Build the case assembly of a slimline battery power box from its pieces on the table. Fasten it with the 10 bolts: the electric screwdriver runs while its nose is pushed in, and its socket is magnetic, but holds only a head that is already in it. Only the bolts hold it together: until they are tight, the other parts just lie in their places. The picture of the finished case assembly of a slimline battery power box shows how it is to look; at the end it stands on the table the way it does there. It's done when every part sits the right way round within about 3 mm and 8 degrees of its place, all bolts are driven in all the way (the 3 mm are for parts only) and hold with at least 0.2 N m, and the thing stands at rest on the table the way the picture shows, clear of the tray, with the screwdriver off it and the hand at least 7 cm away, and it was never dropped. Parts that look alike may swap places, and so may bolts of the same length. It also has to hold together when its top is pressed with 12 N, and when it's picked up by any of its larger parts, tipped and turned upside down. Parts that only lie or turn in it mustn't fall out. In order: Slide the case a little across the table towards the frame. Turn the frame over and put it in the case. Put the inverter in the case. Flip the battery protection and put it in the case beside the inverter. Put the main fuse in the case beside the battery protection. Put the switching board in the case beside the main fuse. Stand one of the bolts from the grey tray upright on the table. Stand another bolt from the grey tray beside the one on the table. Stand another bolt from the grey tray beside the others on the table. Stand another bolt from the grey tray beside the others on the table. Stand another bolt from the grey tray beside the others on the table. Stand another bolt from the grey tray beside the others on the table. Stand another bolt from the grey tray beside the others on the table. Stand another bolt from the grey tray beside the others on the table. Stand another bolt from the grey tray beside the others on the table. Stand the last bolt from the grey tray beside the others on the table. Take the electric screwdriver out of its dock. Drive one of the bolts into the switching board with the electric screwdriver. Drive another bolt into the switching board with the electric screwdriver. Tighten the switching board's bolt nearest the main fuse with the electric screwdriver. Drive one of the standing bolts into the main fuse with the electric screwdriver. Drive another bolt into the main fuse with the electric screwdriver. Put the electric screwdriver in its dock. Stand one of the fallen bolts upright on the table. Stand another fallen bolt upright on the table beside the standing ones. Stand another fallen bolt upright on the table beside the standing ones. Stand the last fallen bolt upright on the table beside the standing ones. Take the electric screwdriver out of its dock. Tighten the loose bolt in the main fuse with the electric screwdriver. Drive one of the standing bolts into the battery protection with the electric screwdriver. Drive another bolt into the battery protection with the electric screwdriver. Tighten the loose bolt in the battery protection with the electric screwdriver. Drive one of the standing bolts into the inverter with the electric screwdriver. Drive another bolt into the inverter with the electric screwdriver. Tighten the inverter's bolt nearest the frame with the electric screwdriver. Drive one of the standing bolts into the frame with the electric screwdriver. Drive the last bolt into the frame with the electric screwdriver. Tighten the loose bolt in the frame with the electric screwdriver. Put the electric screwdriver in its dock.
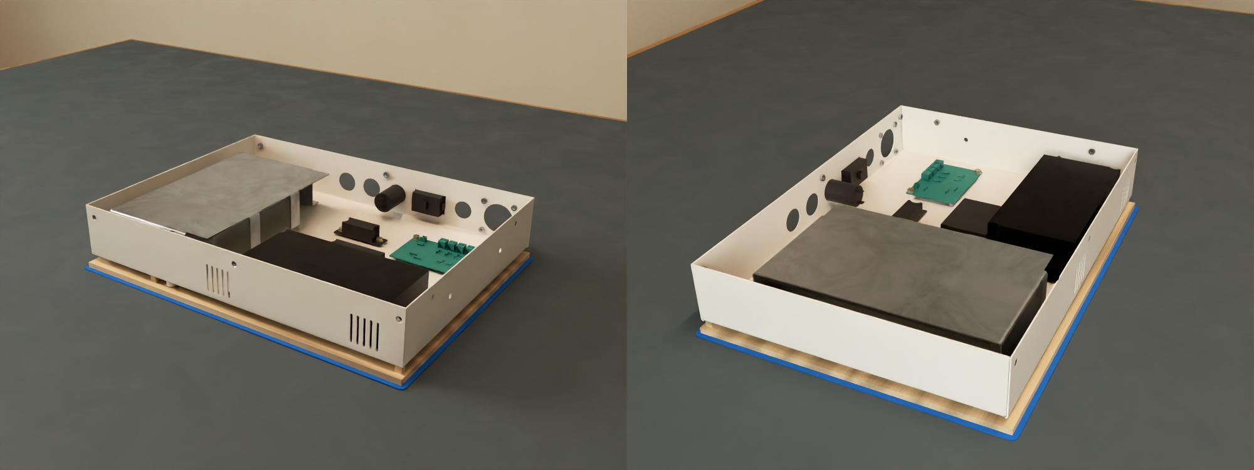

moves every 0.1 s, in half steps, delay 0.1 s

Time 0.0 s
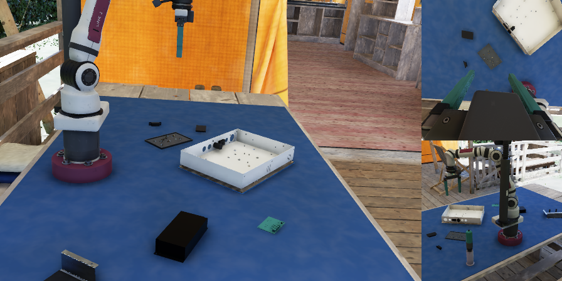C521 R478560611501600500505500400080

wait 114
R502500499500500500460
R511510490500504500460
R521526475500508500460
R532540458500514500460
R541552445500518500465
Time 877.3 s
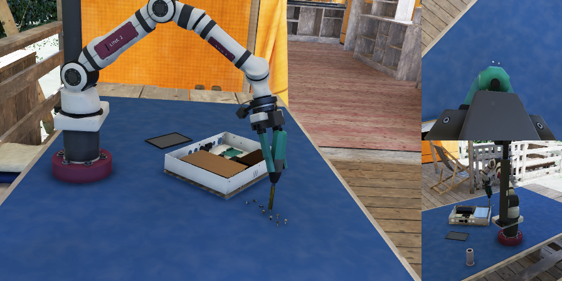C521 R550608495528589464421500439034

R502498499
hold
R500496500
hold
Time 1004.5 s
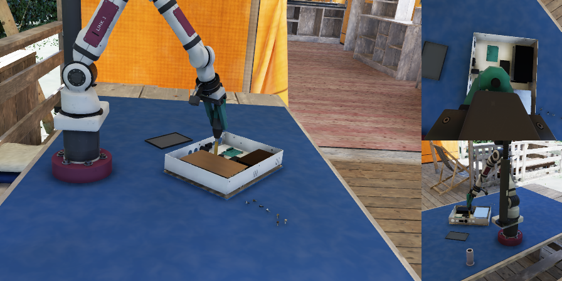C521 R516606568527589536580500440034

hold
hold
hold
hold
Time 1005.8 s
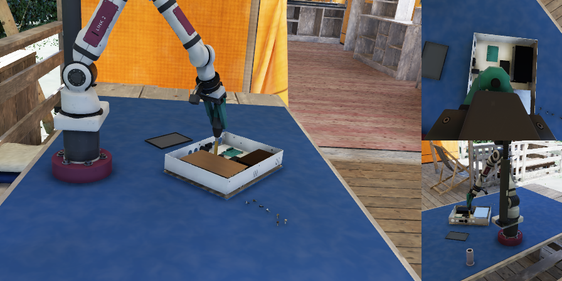C521 R516605568527589536580500440034

R500486500
R500484500
R500484500
R500488500
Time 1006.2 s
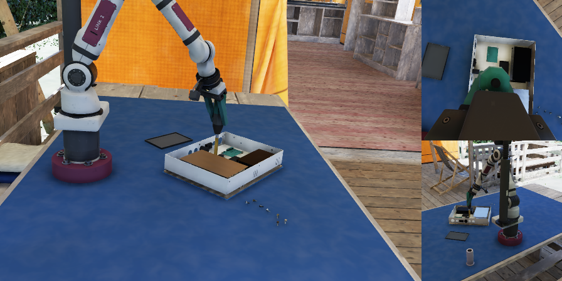C521 R516603568527589536580500440034

R500492500
hold
hold
hold
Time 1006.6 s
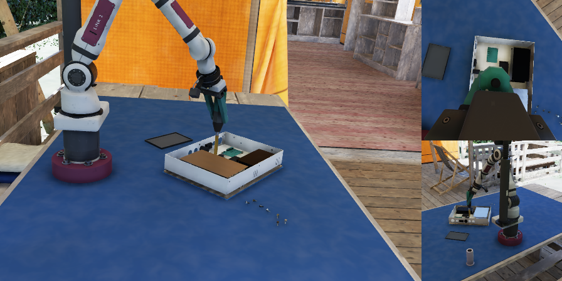C521 R516601568527589536580500440034

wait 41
R500494500
R502486499
R508466494500506500500
R518450484500512500500
R541446463498524501500
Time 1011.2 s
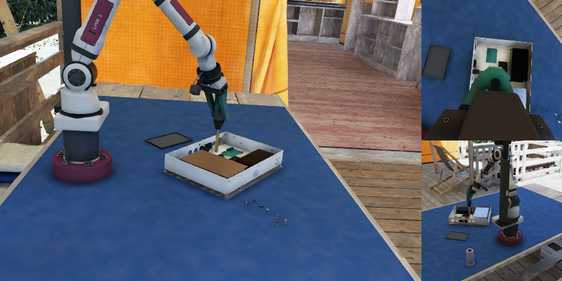C521 R516598567528589535579500438034

R560450442499538503500
R569464428498544501500
R570478418498546501500
R570486409499548498500
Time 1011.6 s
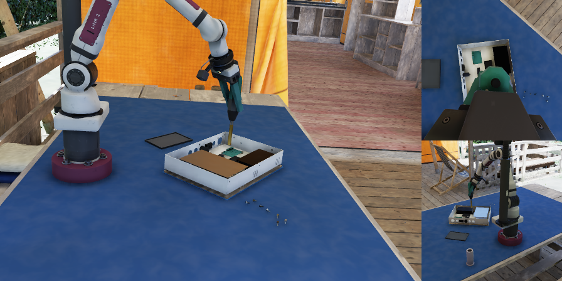C521 R528588556534590527561501421034

R566492407499548498500
R560498403497548499500
R553502398497546499500
R546506397498544496500
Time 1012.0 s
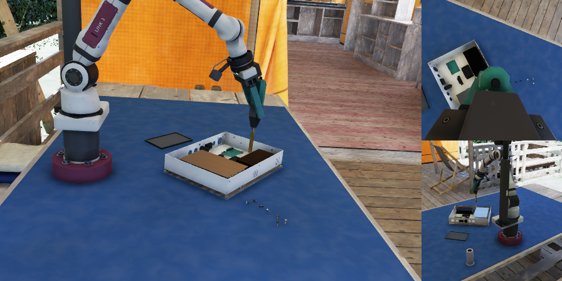C521 R542586535540591513529501404034

R539510398498544496500
R535516398498544496500
R530524398498542496500
R521530399498540496500
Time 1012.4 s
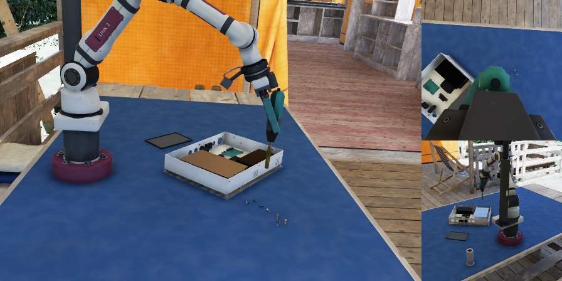C521 R550589513543590498496500400034

R517536403498536496500
R513546421500530496500
R510550441498522496500
R505542466499512498500
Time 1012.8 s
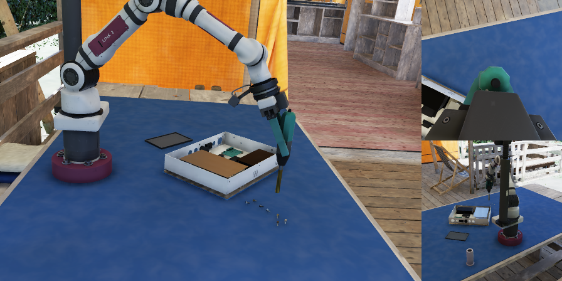C521 R554597493543589487470500405034

R501530488
R499516498
hold
hold
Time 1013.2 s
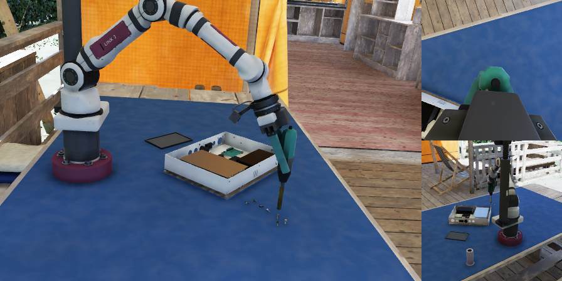C521 R555604489543589484465500406034

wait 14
R500500500
R500510500
R501520502
R501514502
